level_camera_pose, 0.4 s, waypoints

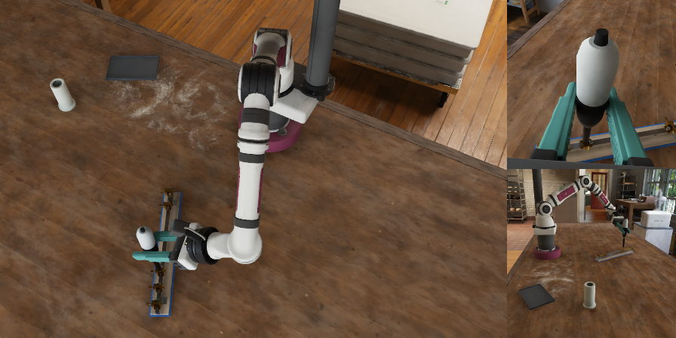R -230 933 429, -86 47 21, 24 0 97, 30. Camera 1848, -1 84 55, 100 1 0
R443733357414547521524500597030

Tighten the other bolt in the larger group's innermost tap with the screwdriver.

R442732360415547523526500597000
